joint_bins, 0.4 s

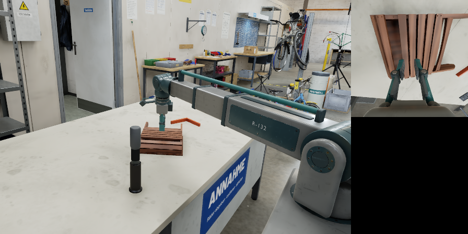R joints 21 92 137 137 -7 -82 127, 761 -298 110, 11 -17 -98, 52 -83 21, 24. Torso joints 580. Base. Camera 77 637 540, 52 -80 -31, -83 -56 4

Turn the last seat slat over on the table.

128 128 128 128 128 128 128 63 128 128 91 128
